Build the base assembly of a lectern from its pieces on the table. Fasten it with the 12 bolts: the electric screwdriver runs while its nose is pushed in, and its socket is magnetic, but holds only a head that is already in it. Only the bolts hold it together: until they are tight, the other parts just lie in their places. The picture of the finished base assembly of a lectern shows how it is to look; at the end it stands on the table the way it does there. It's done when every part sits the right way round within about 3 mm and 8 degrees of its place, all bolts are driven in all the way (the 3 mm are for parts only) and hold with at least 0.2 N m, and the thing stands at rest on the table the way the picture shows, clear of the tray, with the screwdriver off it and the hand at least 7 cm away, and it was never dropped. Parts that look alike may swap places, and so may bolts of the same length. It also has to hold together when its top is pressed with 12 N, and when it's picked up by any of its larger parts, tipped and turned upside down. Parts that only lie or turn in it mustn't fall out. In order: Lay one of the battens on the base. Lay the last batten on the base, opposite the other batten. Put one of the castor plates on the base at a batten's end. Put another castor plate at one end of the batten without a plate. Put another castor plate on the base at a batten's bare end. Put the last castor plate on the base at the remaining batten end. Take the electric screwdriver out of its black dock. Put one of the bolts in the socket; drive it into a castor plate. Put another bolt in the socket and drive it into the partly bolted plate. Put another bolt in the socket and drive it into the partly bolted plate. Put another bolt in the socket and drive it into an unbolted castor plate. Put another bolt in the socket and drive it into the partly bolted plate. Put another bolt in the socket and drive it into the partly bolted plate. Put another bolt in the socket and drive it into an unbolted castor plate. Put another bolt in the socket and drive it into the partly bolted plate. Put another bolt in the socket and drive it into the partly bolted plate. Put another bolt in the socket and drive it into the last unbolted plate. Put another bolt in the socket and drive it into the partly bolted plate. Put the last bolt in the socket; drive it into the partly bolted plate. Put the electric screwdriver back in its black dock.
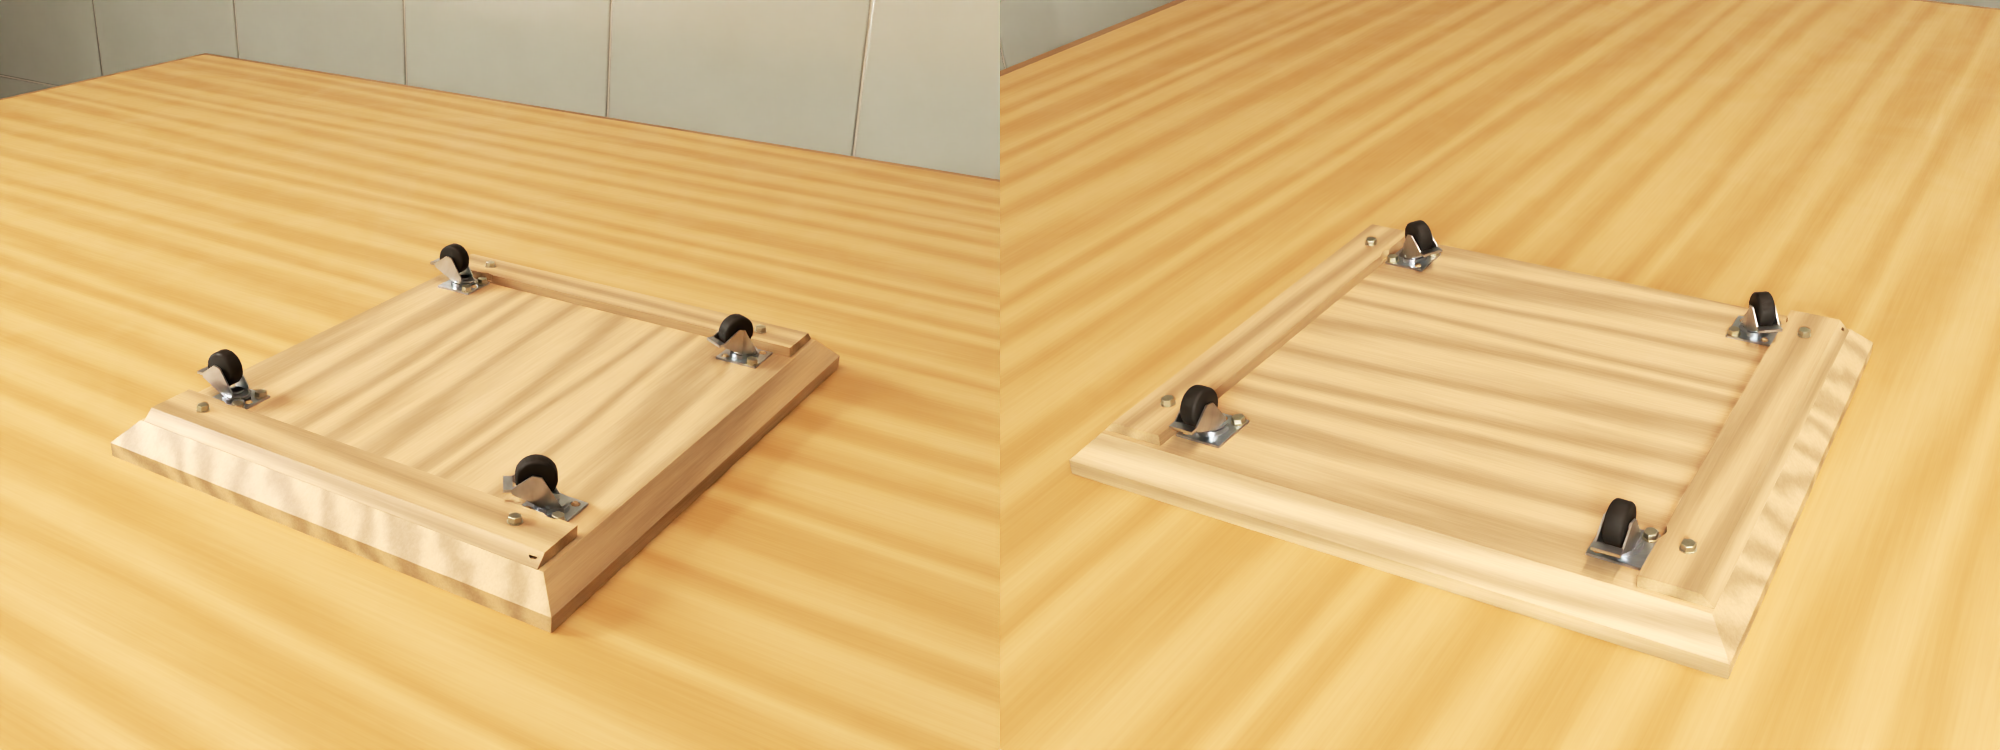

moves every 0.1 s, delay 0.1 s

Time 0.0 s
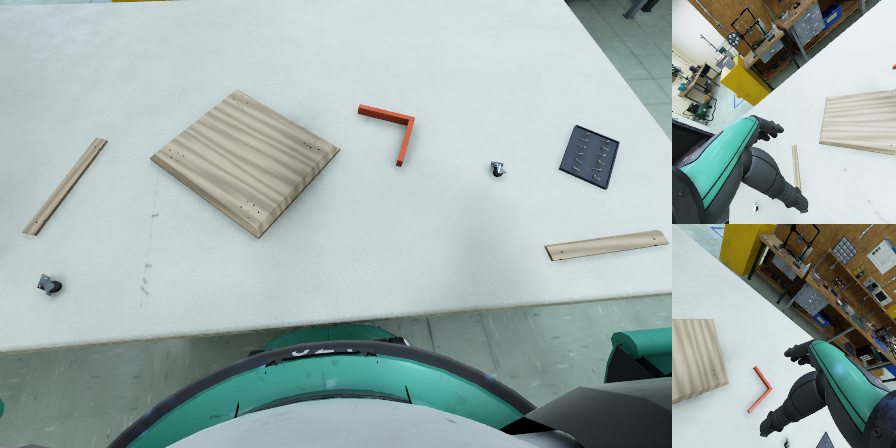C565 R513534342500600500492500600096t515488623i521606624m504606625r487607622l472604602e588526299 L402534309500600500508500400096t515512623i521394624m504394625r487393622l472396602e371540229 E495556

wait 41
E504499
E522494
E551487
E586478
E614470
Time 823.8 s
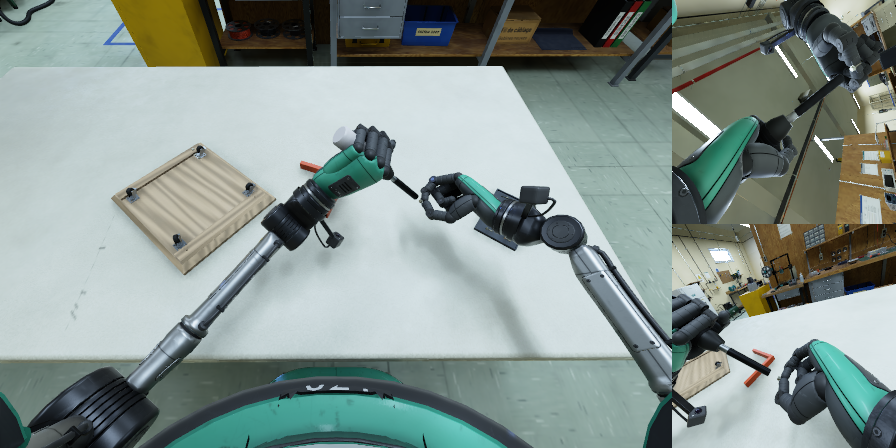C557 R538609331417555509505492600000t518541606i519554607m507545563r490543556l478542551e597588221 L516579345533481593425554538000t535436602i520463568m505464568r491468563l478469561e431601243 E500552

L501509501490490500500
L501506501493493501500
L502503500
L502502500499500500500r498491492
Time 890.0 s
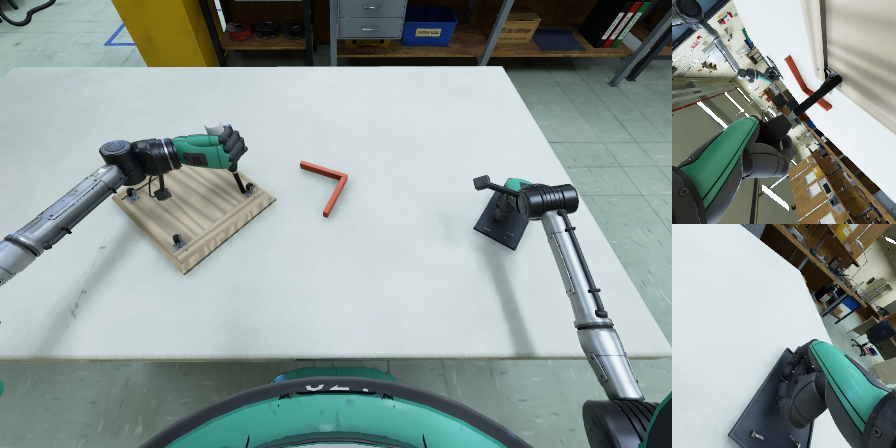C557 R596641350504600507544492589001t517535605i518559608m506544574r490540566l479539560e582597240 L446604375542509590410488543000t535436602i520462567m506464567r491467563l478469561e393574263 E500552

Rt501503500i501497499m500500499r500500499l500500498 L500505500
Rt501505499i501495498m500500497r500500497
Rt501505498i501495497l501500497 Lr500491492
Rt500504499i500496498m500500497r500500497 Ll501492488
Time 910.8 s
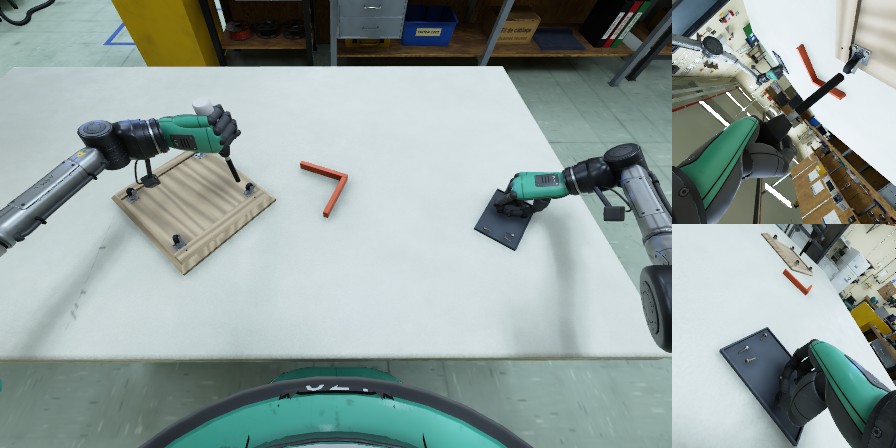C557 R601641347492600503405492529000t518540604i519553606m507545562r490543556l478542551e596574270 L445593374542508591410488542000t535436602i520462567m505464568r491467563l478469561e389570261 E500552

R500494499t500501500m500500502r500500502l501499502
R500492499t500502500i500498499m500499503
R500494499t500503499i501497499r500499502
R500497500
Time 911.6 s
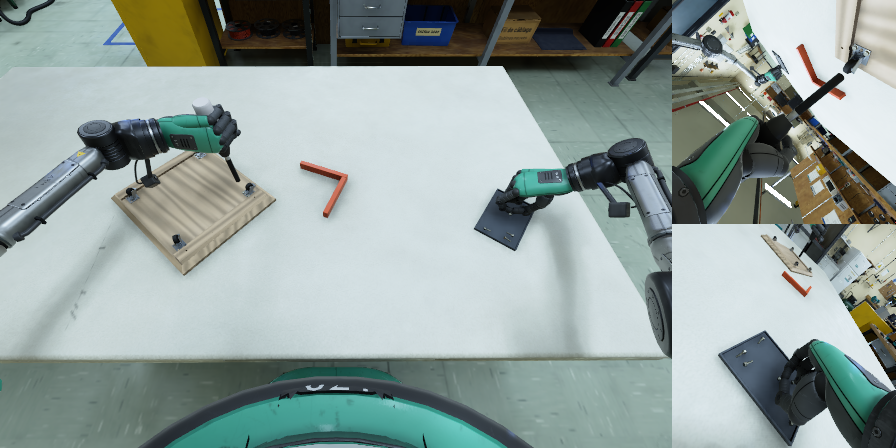C557 R601638347493600502405492530000t518541605i519553607m507545564r490542558l478541552e597575269 L445593374542508591410488542000t535436602i520462567m505464568r491467563l478469561e389570261 E500552

Rl500501499
Rm500500499
hold
hold
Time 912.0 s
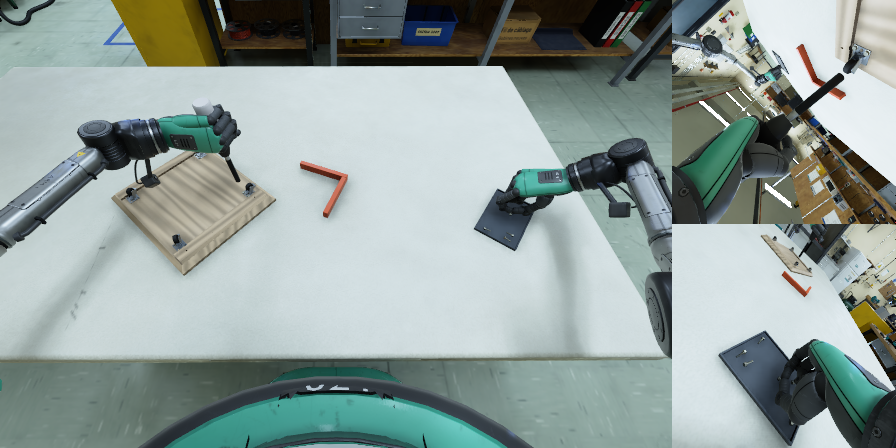C557 R601638347493600502405492530000t518541605i519553607m507545563r489543556l478542551e597575269 L445593374542508591410488542000t535436602i520462567m505464567r491467563l478469560e389570261 E500552

L500498500
R500497500 L500493500
R500493500 L501485499
R500487499 L503476498500500499500
R498484498499501501500 L507471496499500498500
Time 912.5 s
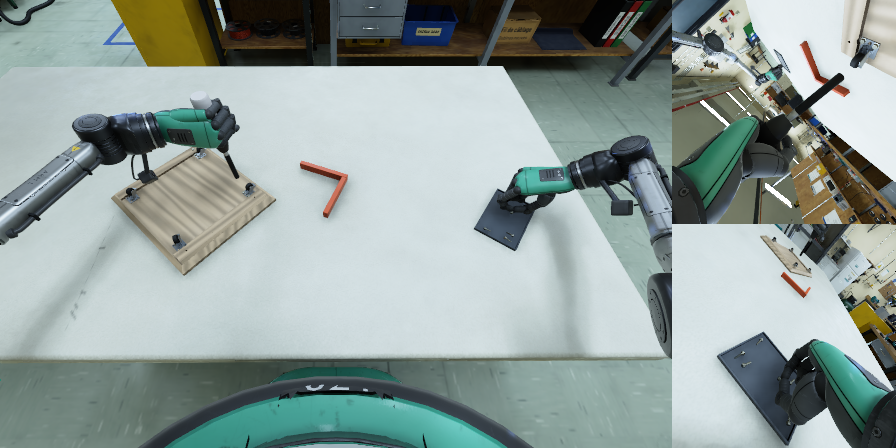C557 R601635347493600502405493530000t518541605i519553607m507545563r489543556l478542551e598575267 L446587374542507591410488542000t535436602i520462567m505464567r491467563l478469560e387568261 E500552

R491484496497505504500 L517476492499500495500
R485485495495510508500 L525485488500500491500
R480487493493513510500 L530492485500500489500
R477489493493514511500 L531495485500500489500
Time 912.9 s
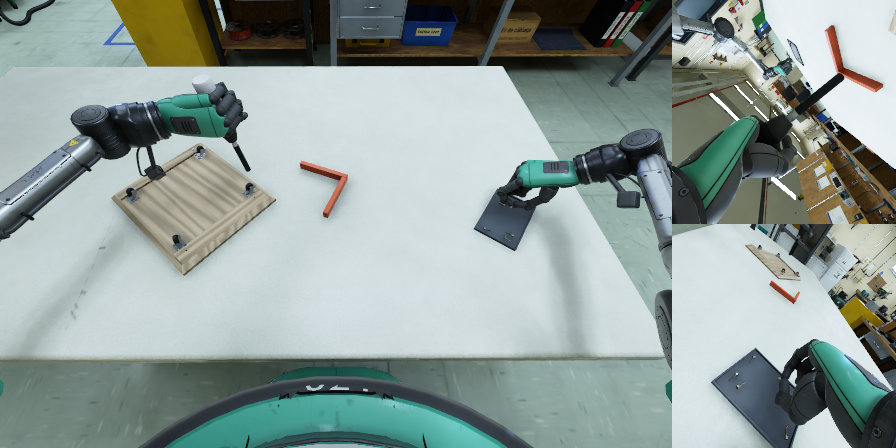C557 R594629345483599497410486542000t518541605i519553607m507545563r489543556l478542551e598578262 L456580370542503591409499542000t535436602i520462567m505464567r491467563l478469560e387569258 E500552

R475491493492514511500 L532496485500500490500
R475492494492514512500 L532496485500500490500i500492489
R475492493492515512500 L532495485499500489500
R475492493492515511500 L531494485499501489500r498491492
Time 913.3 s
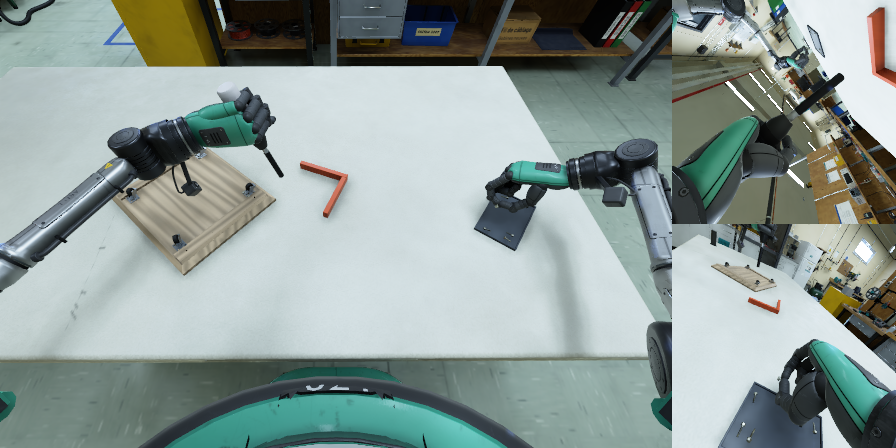C557 R583625342466594491425478563000t518541605i519553607m507545563r489543556l478542551e596584254 L469578364542497591410513542000t535436602i520462567m505464567r491467563l478469560e392577255 E500552

R475493493492515511500 L532494485500501489500m500491494
R476494493492515512500 L532495485500500489500
R476494492492515512500 L532495485500500490500
R476493492493515512500t501505497 L532495485500500490500l501492487
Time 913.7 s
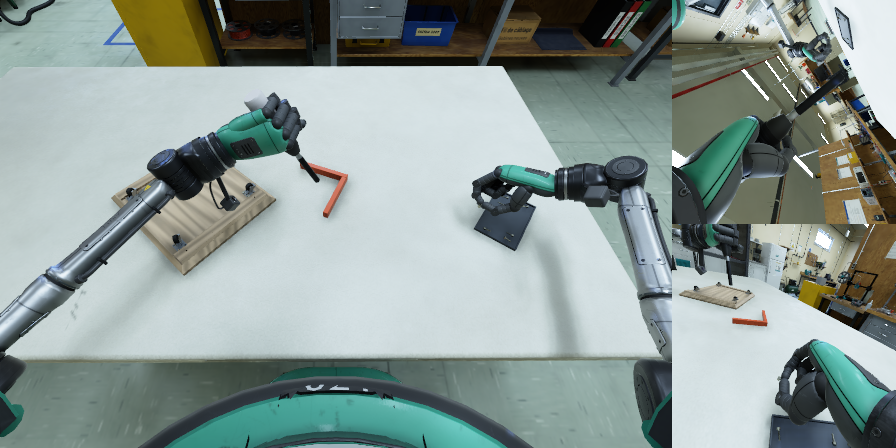C557 R572622339449585490445476580000t518541606i519553607m507545563r489543556l478542551e593590245 L483576357541490591414528542000t535436602i520462567m506464568r490468562l478469561e400585252 E500552

R475493492493515511500 L531495485499500489500r499490494
R475493492492514511500 L531495485499500489500
R475493492492514512500 L531495485500500490500
R475494492492515512500 L532494485500500490500
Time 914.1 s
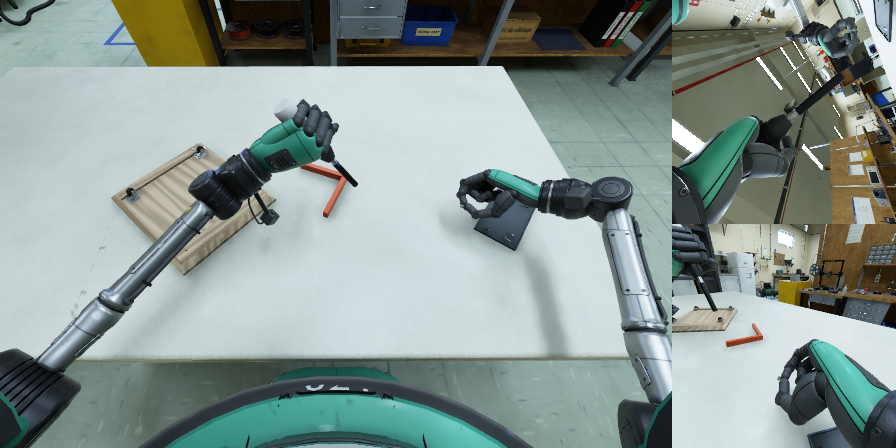C557 R560618336433574494468479592000t518541605i519553607m507545563r489543556l478542551e587595235 L497574351539483591419541542000t535436602i520462567m506464568r491468563l478469560e412594248 E500552

R475494491492515511500 L532495486499501490500l501492488
R475493491492515512500 L531497486499501490500
R474492491493514512500 L525501490500500493500
R473492492493514511500 L518504494500500496500
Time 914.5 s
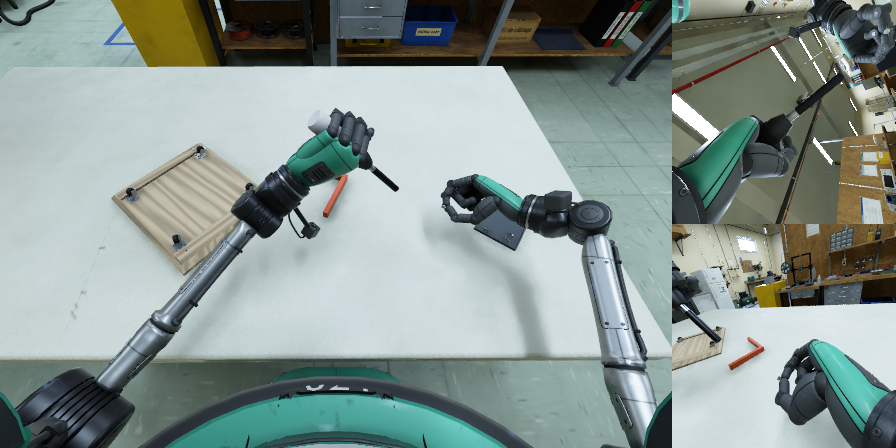C557 R549615333421561503493487599000t518541605i519553607m507545563r489543556l478542551e579599225 L509572346537478591426552542000t535436602i520462567m506464568r491467563l478469560e425600244 E500552

R477491494494510508500 L512507498m500492493
R482491496497506505500 L508507499
R487492498499503502500 L507507500i500492488
R491493499499501501500 L506506500
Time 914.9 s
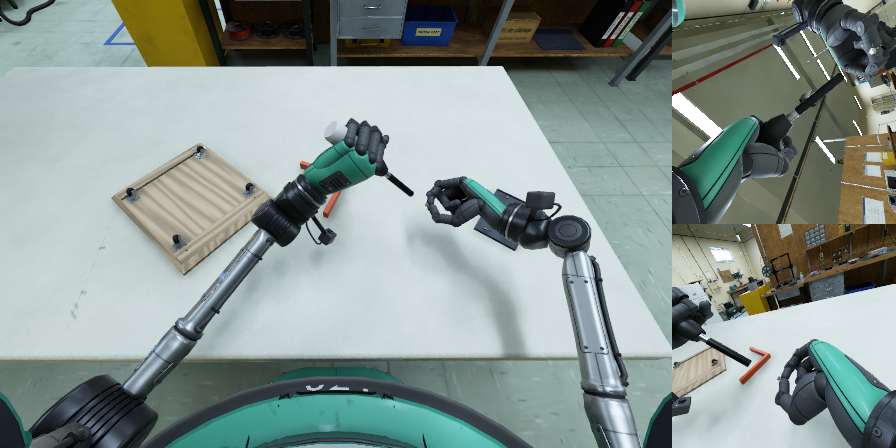C557 R540611331417555509505492600000t518541605i519553607m507545563r489543556l478542551e573600219 L514576345536478590427553543000t535436602i520462567m506464567r491467563l478469560e430601243 E500552

R494493500 L505505500l500492488
R495495500 L504504500
R497497499 L503502500
L501500500
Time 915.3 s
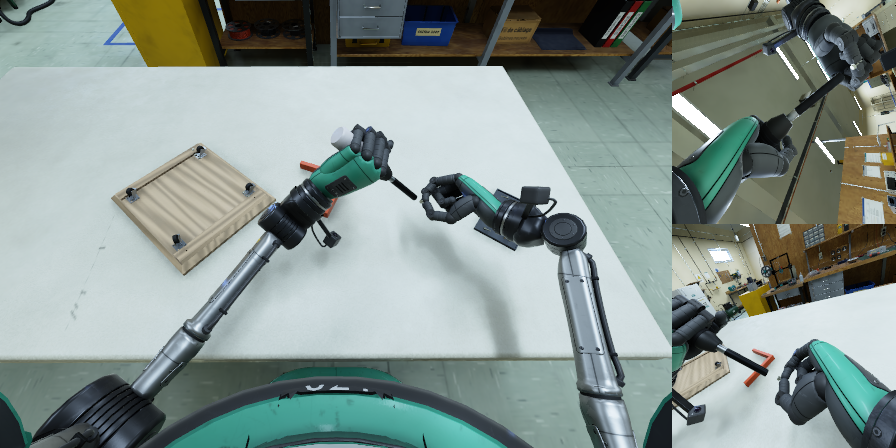C557 R538609331417555509505493600000t518541605i519553607m507545563r489543556l478542551e573600220 L515578345537478590427553543000t535436602i520462567m506464567r491467563l478469560e431601243 E500552

hold
hold
hold
hold
hold
Lm499491494
hold
hold
Li501492489
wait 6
L500501500497498500500
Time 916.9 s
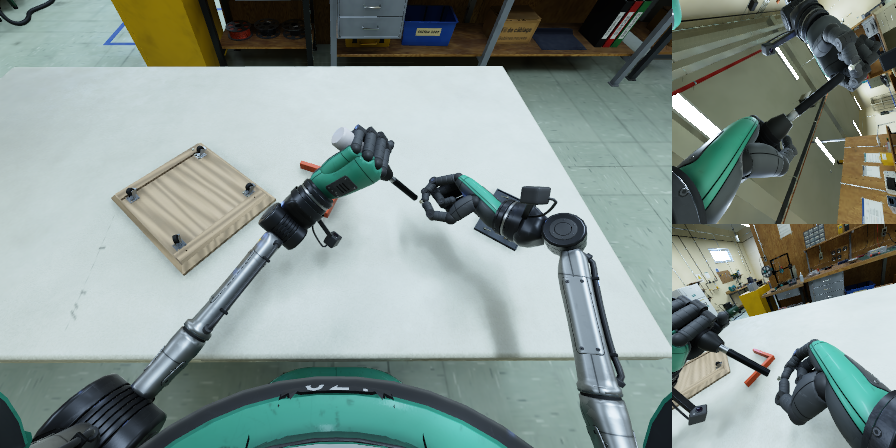C557 R538609331417555508505493600000t518541605i519553607m507545563r489543556l478542551e573600220 L515578345537478590427553543000t535436602i520462567m505464567r491467563l478469560e431601244 E500552

L501503500493494500500r499490493
L502506500491491500500m500491493
L502508500490490500500l501491489
L501507500491492500500
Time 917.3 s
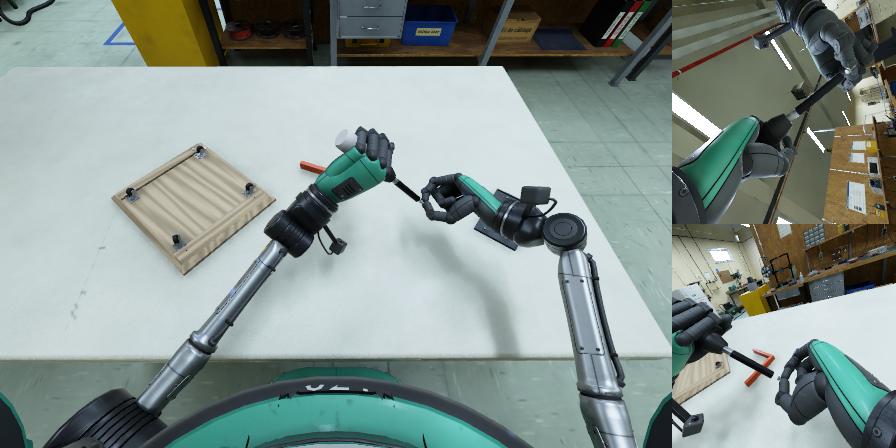C557 R538609331417555508505493600000t518541605i519553607m507545563r489543556l478542551e573600220 L516581346526488596423557528000t535436602i520462567m505464567r491467563l478469560e435603238 E500552

R500499500 L502504500
L502502500
L502501501
Rt502505497 L503499501502502500500
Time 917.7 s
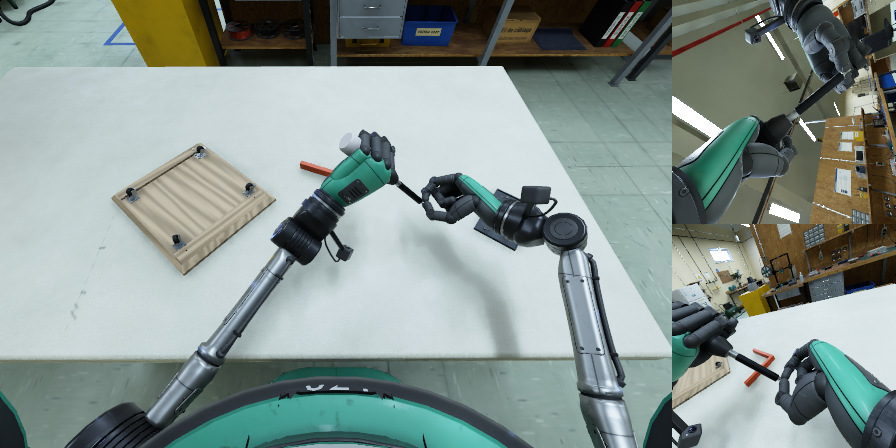C557 R538609331417555508505493600000t518541605i519553607m507545563r489543556l478542551e573600220 L516583346523492597422558523000t535436602i520462567m505464567r491467563l478469561e437603236 E500552

L505497499507507500500i500492488r499491493
L506496498511511500500l500492488
L506495498513513500500
L506495497513513500500
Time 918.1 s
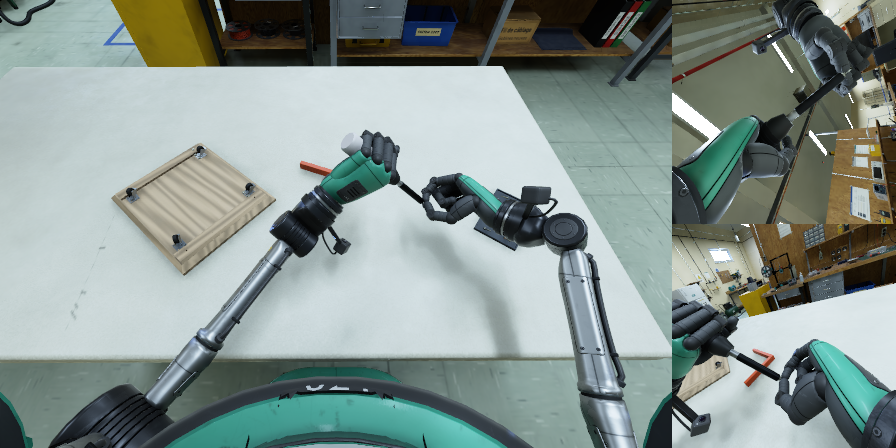C557 R538609331417555508505493600000t518540606i519553607m507545563r489543556l478542551e573600220 L519580345536478591427553542000t535436602i520462567m505464567r491467563l478469561e434602243 E500552

L506495497513513500500
L506495496513513500500
L506495495513513500500
L505495495513514500500
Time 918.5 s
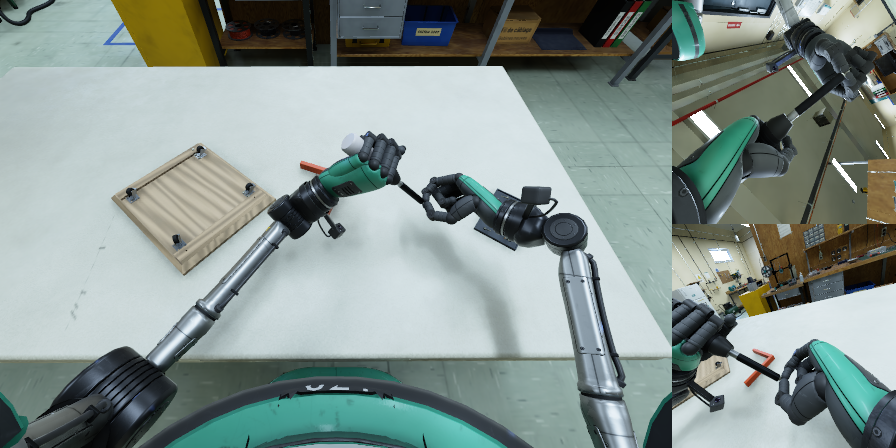C557 R538609331417555508505493600000t518540606i519553607m507545563r489543556l478542551e573600220 L522578343552462576437542565000t535436602i520462567m505464567r491467563l478469561e433599254 E500552

L505495495513514500500
L505496495513513500500
L505496494513513500500
L504496493512513500500
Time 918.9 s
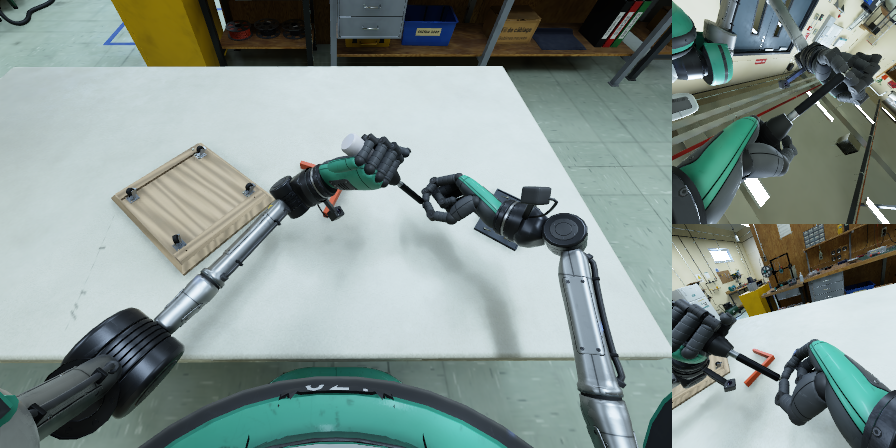C557 R538609331417555509505493600000t518540606i519553607m507545563r489543556l478542551e573600220 L524575340566448555452527583000t535436602i520462567m505464567r491467563l478469561e435595265 E500552

L504496493512513500500
L504497492513514500500
L504497492513514500500
L504497493512513500500i500492489
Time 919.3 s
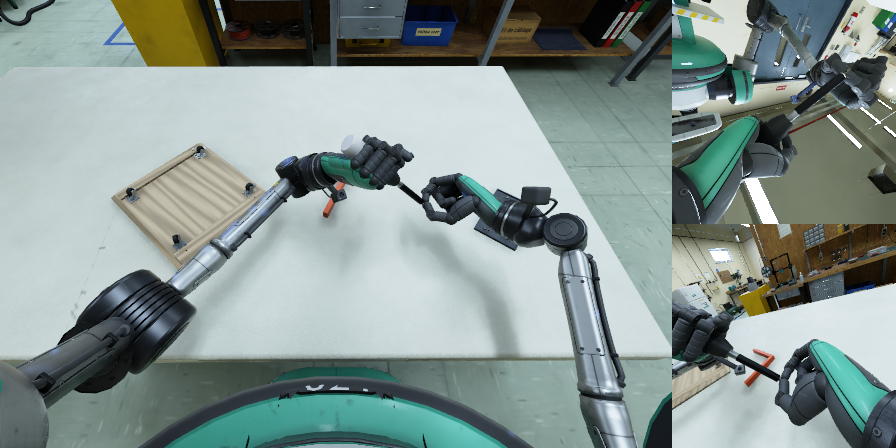C557 R538609331417555508505493600000t518540605i519553607m507545563r489543556l478542551e573600219 L525574336574439530469509595000t535436602i520462567m505464567r491467563l478469561e439588275 E500552

L504497492512513500500m500491494
L503498495507509500500
L500499501497499500500
L499500505489490500500
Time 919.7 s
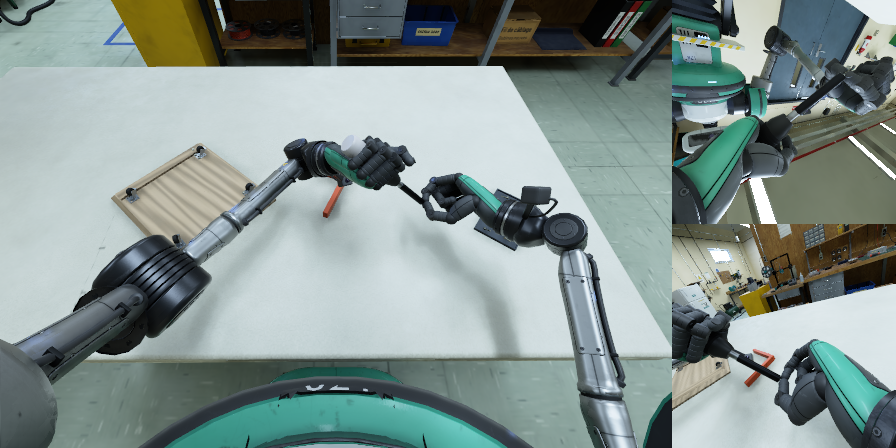C557 R538609331417555509505493600000t518540605i519553607m507545563r489543556l478542551e573600219 L526573334576437517479500598000t535436602i520462567m506464568r491467563l478469561e442584280 E500552

L498501506486487500500
L497501507486487500500
L498502506486487500500i501492489
L497503506485486500500
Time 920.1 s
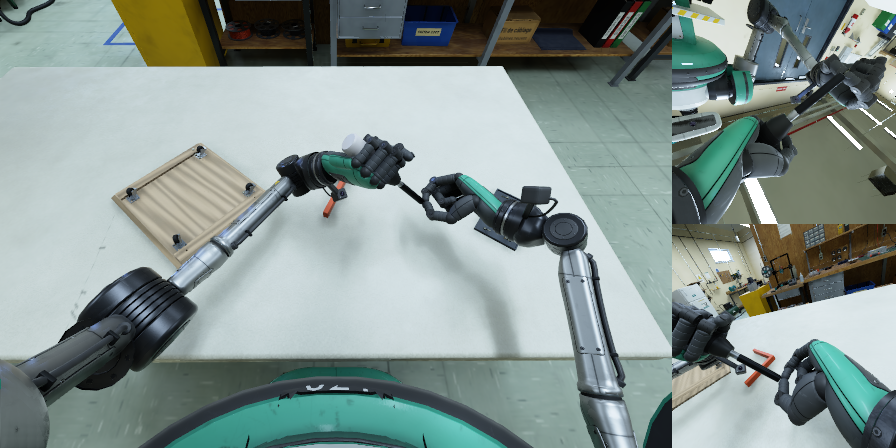C557 R538609331417555508505493600000t519540605i519553607m507545563r489543556l478542551e573600220 L525574338571443542461518590000t535436602i520462567m506464568r491467563l478469561e437591271 E500552

L497503506485486500500m500492493
L496503505486486499500
L496503504486487499500
L496504504486487500500
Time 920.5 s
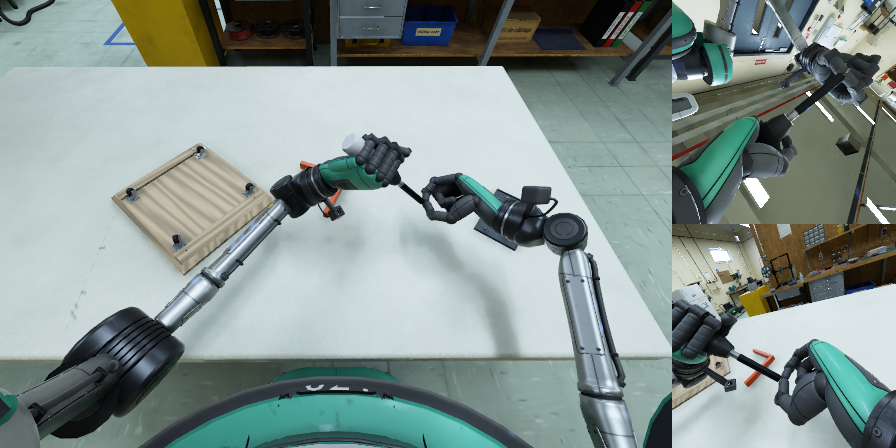C557 R538609331417555508505493600000t518540605i519553607m507545563r489543556l478542551e573600220 L523576342560454565444535576000t535436602i520462567m506464567r491467563l478469561e434597260 E500552

L495505505486486500500
L495505504485486499500
L495505504486486499500r499491492
L495504503486486500500
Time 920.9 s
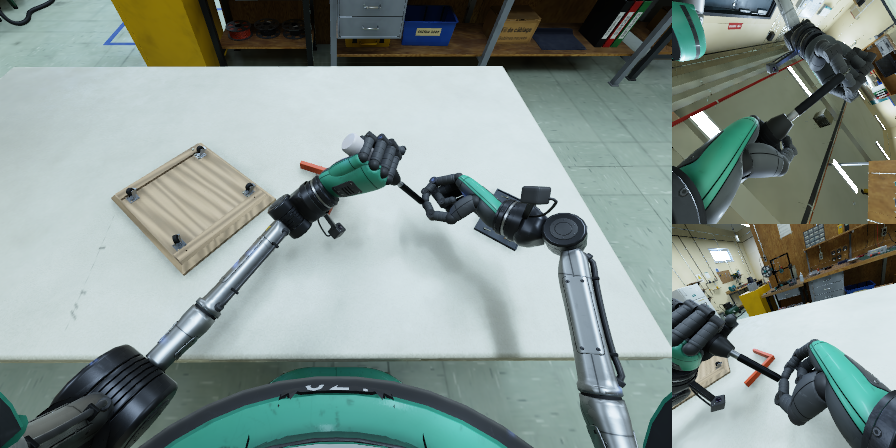C557 R538609331417555508505493600000t518540605i519553607m507545563r489543556l478542551e573600220 L520579344545469584432548555000t535436602i520462567m506464567r491467563l478469561e434601249 E500552

L495505503486486500500i500492489
L495505502487486500500
L495505501487486500500
L495504501489489500500r499491493
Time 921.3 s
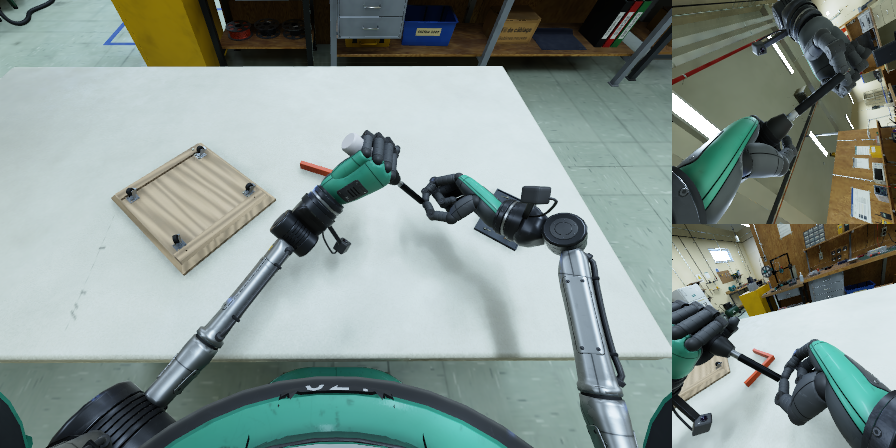C557 R538609331417555508505493600000t518540605i519553607m507545563r489543556l478542551e573600220 L518582346528487595423557530000t535436602i520462567m506464567r491467563l478469561e436603239 E500552

L497502500494494500500
hold
hold
hold
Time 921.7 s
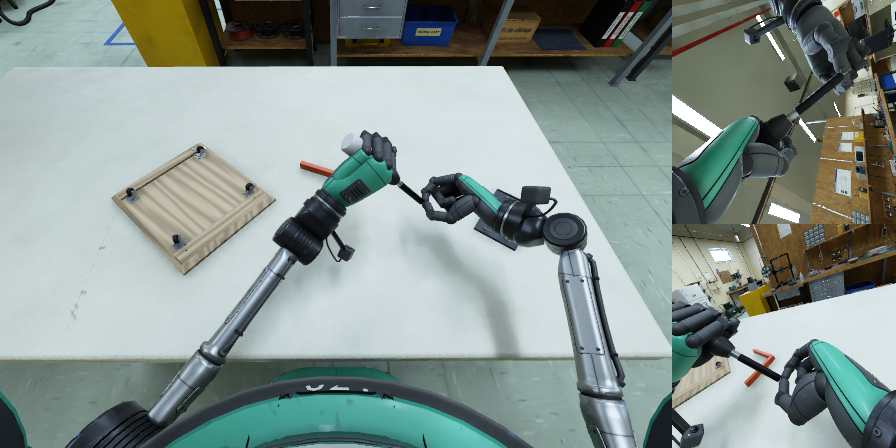C557 R538609331417555508505493600000t518540605i519553607m507545563r489543556l478542551e573600220 L517583346523492597422558523000t535436602i520462567m506464567r491467563l478469561e438603236 E500552

L500500500m499491494
Ri501496498
Rt501504498i500497498
hold
Rt501503499i500498499m500500501
Rr500500501l501499501
Rt501502499m500500502
Ri500498499m500500502r500499502l501499502
Rm500499502 Lr498491493
Ri500499499m500499502r500499502
Rl500500501 L500499500
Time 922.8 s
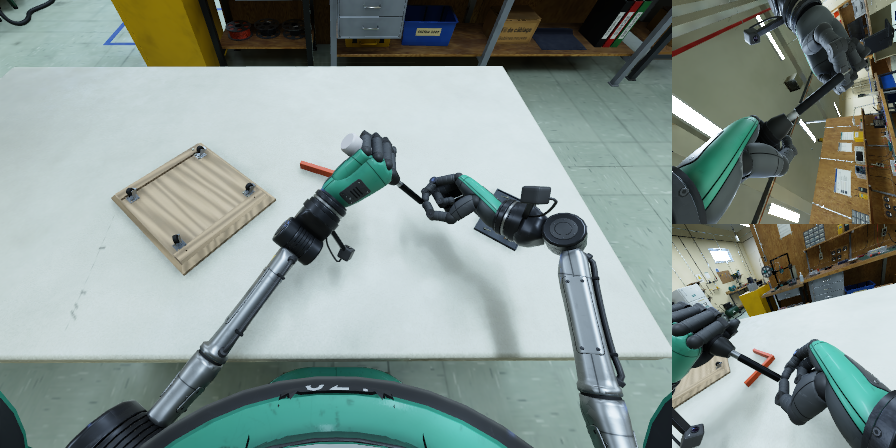C557 R538609331417555508505493600000t518540606i519554607m507544566r490541559l479541553e573600220 L517583346523492597422558523000t535436602i520462567m505464567r490467563l478469561e438603236 E500552

Rm500500502 L499498500
Ri500498499 L498497500m500491494
L497496500r499491493
Rr500500501 L497494499502502500500
Rl501499501 L498492499506506500500
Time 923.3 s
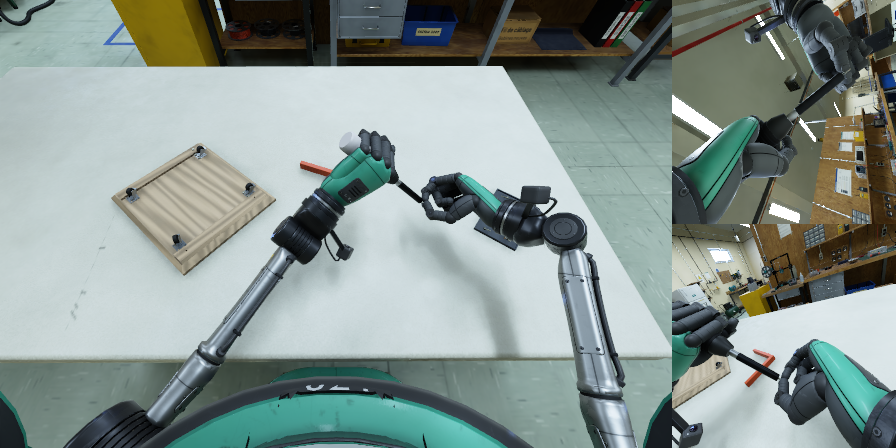C557 R538609331417555508505493600000t519540606i519554607m507544568r490541560l478541554e573600220 L516581346524491597422558525000t535436602i520462567m505464568r491467563l478469561e436603237 E500552

L499491499509509501500
L498491499509510501500
L498492499507507500500
R500500500t499500500 L499496500503504500500l500492487
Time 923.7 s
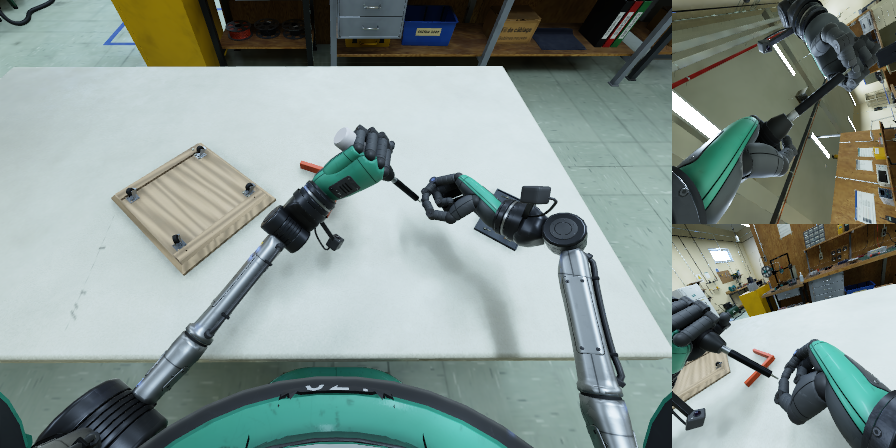C557 R538609331417555508505493600000t519541605i519553607m507544568r490541561l479540555e573600220 L516578345535479591426553541000t535436602i520462567m505464568r491467563l478469561e431602243 E500552

Lm500492493
L500499499499499500500i501492489
Ri500499500
R500499499
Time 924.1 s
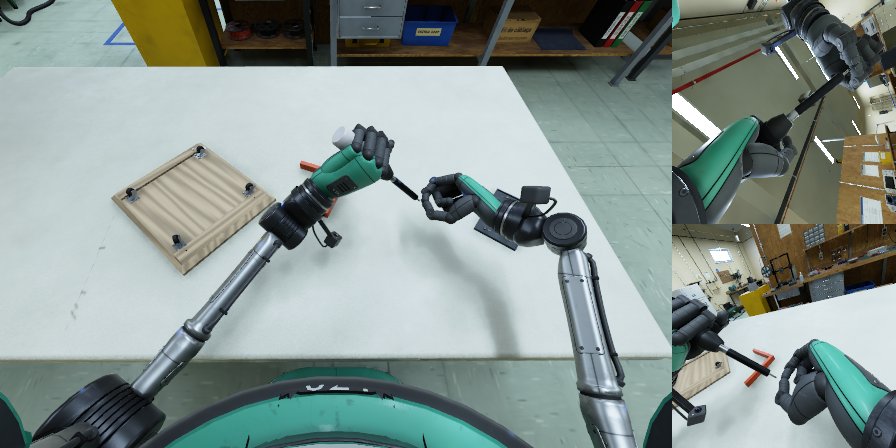C557 R538609331417555508505493600000t518541605i519552607m507544568r490541561l479540555e573600220 L515578345536479591426553542000t535436602i520462567m506464567r491467563l478469560e431601243 E500552

L500499500l500492488
Lr499491493
Rt499501500
hold
Rt500501500
Ri500499499 Li500492489
hold
Lm499491494
Ri500499500
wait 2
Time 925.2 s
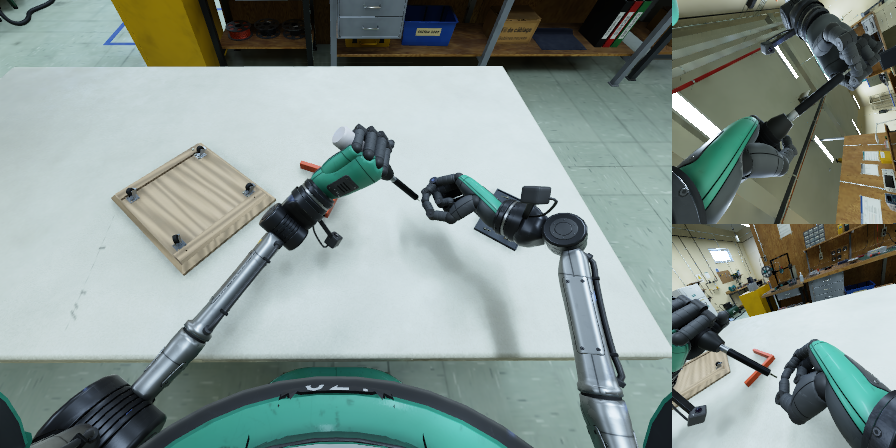C557 R538609331417555508505493600000t518541606i519552607m507544568r490541561l479540555e573600220 L515577345536478591426553542000t535436602i520462567m505464567r491467563l478469560e431602243 E500552

Rt500501499 Lm500491494l501492488
hold
hold
hold
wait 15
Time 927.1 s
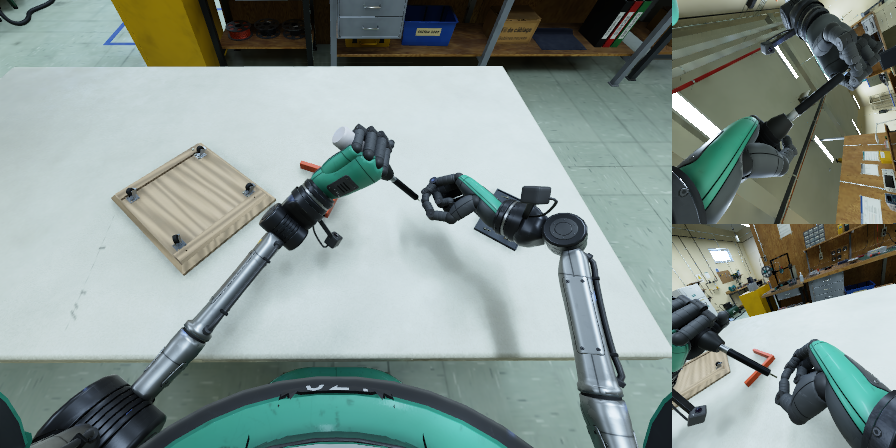C557 R538609331417555508505493600000t518541606i519552607m507544568r490541561l479540555e573600220 L515577345536478591426553542000t535436602i520462567m505464567r491467563l478469560e431602243 E500552

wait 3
R501501500 L498497500
R502502500 L495494499l500492489
R503502500 L492491499
R504502500500500499500 L488490500
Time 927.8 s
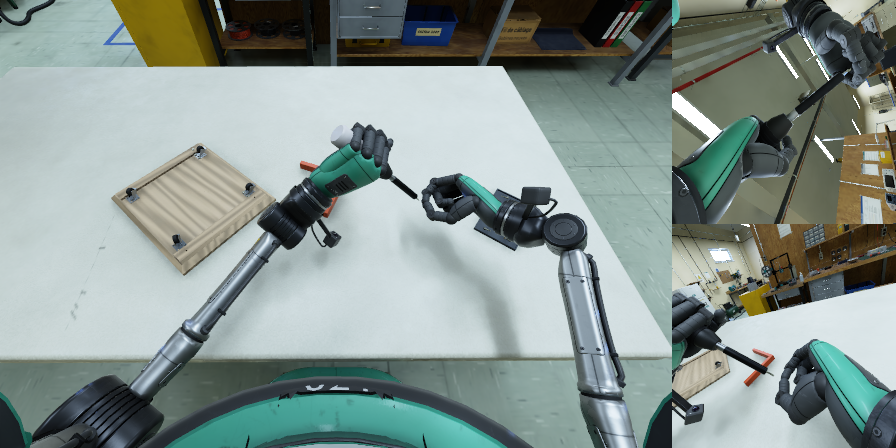C557 R539610331417555508505493600000t518541606i519552607m507544568r490541561l479540555e573600220 L514576345536478591426553542000t535436602i520462567m505464567r491467563l478469560e429601243 E500552

R508499502501496495500 L478493505500500505500
R511495503503493490500 L466498511500500510500
R511491504504491488500i500500499m499500502r500500501l500500501 L457503516500501515500
R510489504504490487500t500499500i500502500m499500504r500499503l500500502 L453507520499501518500l501492488
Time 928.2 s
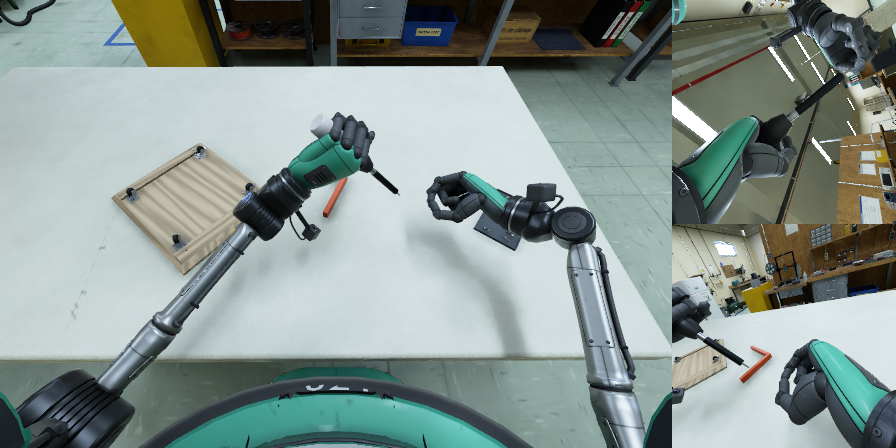C557 R543609332422563505498490599000t518541606i519552607m507544568r490541561l479540555e579598224 L503574348538482591421545542000t535436602i520462567m505464568r491467563l478469561e414596247 E500552

R511489504504489486500t499495501i499505501m500500505r500498504l500498503 L452509522499500519500
R511490504504489486500t500496501m500500505l501499503 L453511522500500519500
R511489504504490487500t500495501i499504501m500500502r500500502l500500502 L454512521500500519500
R511488504505490487500t500498500i500502500m500500502 L454512521499500519500
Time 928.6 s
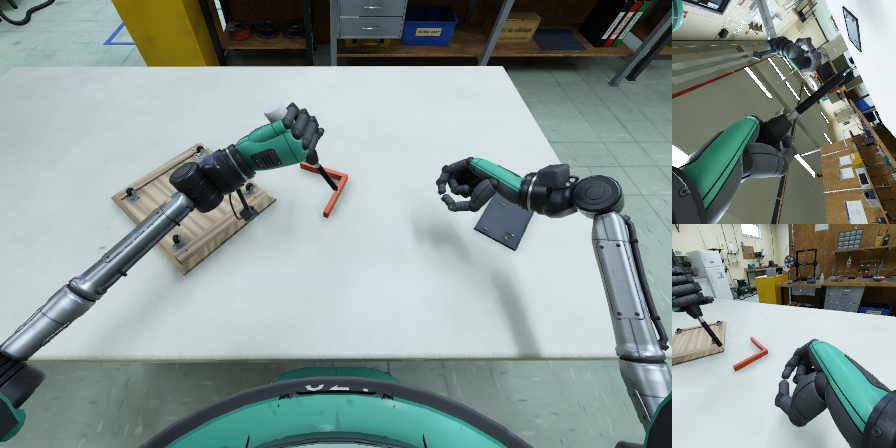C557 R548605333436577497479486597000t517537606i518557608m506543573r490539565l479538558e588595231 L482579357542493590412521543000t535436602i520462567m505464568r491467563l478469561e396581254 E500552

R511488504505490486500t500497500i500502500r500501501l500500501 L453512521499500519500
R511489504504490486500 L453511520500500519500
R511489503504490486500t500499500 L457511519499500517500
R511489503504490487500 L462512516499500515500m500492493
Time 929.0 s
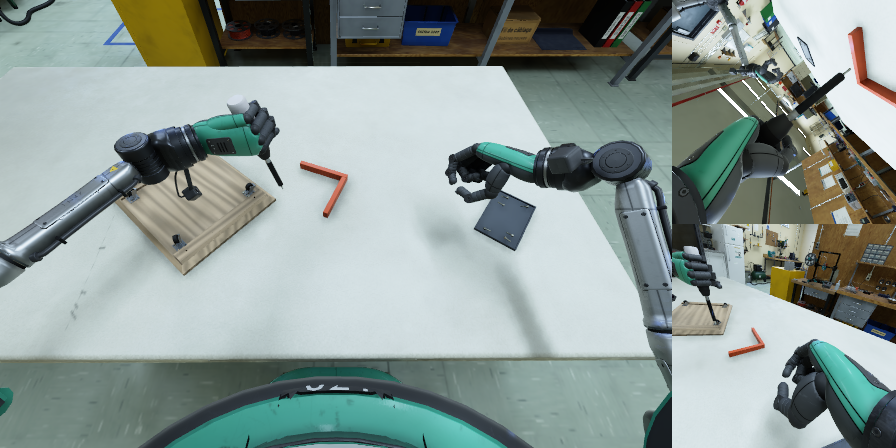C557 R554601335454589495462486591002t517534606i518559608m506543575r490540566l479539559e596589238 L462585366543504590410496543000t535436602i520462567m505464567r491467563l478469561e387569258 E500552

R510490503504490487500 L476515510499500510500
R510490503504490487500 L491517504499500505500
R510489503504490486500 L500516501
R511488504504490486500 L502513500
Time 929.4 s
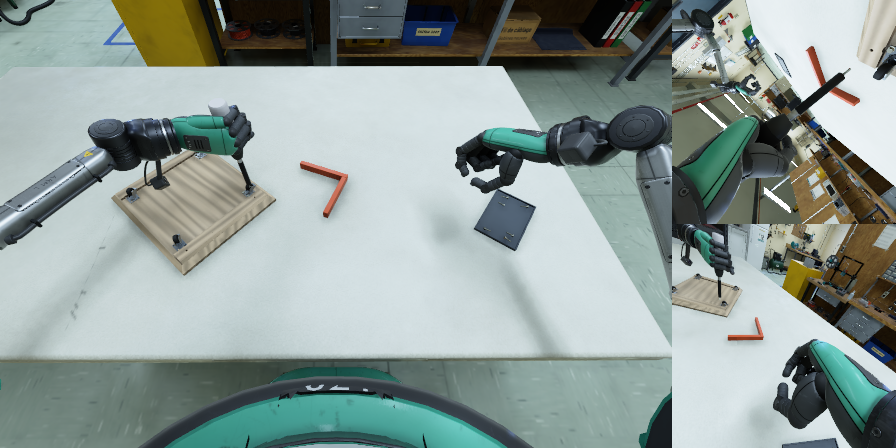C557 R559597336474596495446490584002t517534606i518559608m506543575r490540566l479539559e601584244 L454592370542510590411485543000t535436602i520462567m506464567r491467563l478469561e387568260 E500552

R511489503504489487500 L501510499
R511491503504490487500 L501507499
R509493502504492489500 L500504499m499491494
R506494501503494492500 L500503500
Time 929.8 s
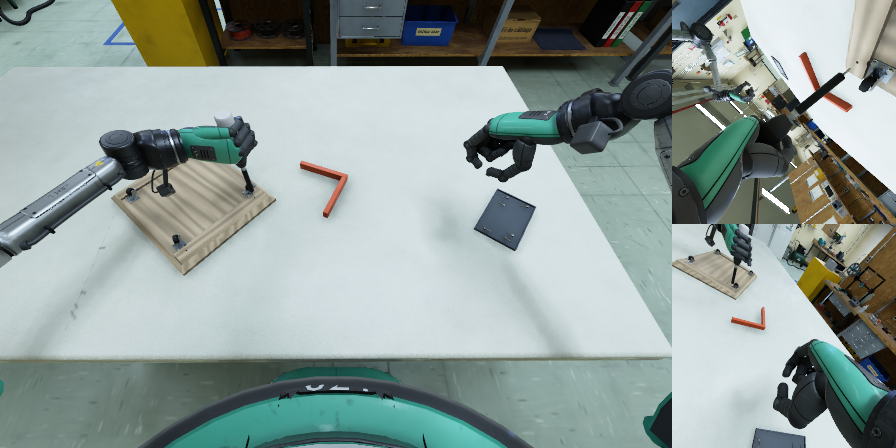C557 R564593338495600498433498574002t517534606i518559608m506543575r490540566l479539559e605578249 L454597370542510590411485543000t535436602i520462567m506464567r491467563l478469561e388570260 E500552

R503497500501497496500
Ll500492488
hold
R500499499500500500500
